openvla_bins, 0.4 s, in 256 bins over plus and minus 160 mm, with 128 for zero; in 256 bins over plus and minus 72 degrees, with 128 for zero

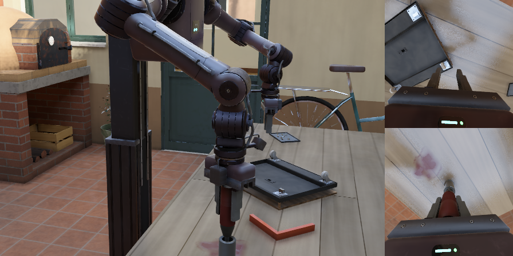R 79 187 1012, -1 96 26, 67 20 -72, 35. L 287 2 1728, -1 97 26, 2 -26 97, 38. Base. Camera 1367, 1 -97 -26

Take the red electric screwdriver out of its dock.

129 79 114 128 128 128 1 128 128 128 128 128 128 88 128 128 128
